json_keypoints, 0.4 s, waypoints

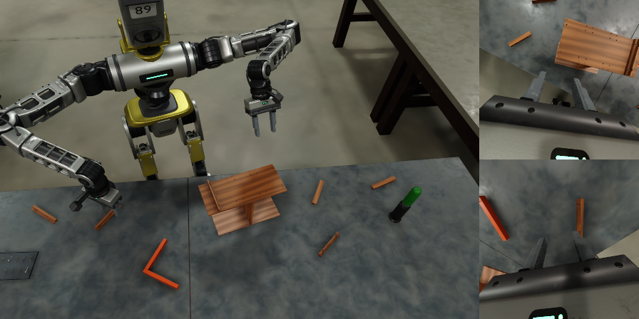R 408 -277 889, 0 0 -100, -72 -70 0, 50. L 406 291 1064, 42 0 -91, 0 -100 0, 50. Base. Camera 1083 -109 1880, -57 26 -78, 38 92 3
{"right": {"points": [408.3, -277.0, 1009.2, 433.1, -252.8, 889.1, 383.0, -301.4, 889.2]}, "left": {"points": [355.9, 291.2, 1173.2, 406.5, 256.4, 1064.4, 406.4, 325.9, 1064.3]}, "base": [0.0, 0.0, 0.000]}

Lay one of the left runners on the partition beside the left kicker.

{"right": {"points": [382.0, -353.2, 959.6, 410.7, -332.8, 839.7, 354.1, -373.7, 839.6]}, "left": {"points": [355.7, 291.1, 1172.5, 406.3, 256.3, 1063.8, 406.2, 325.9, 1063.7]}}
